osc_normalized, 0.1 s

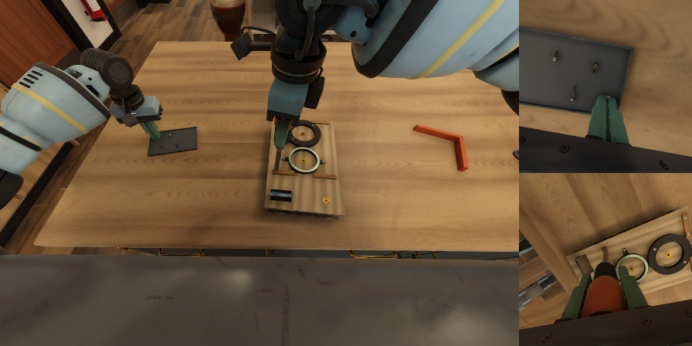R 460 -42 186, 1 3 -100, 97 -26 0, 37. L 608 340 15, 0 0 -100, -14 99 0, 2. Base. Camera 207 1 451, 51 1 -86, 1 -100 0

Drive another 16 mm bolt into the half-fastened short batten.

[0.000, 0.000, 0.000, 0.000, 0.000, 0.000, 0.99, 0.000, -0.001, 0.006, 0.000, 0.000, 0.000, 1.00, 0.000, 0.000, 0.000]
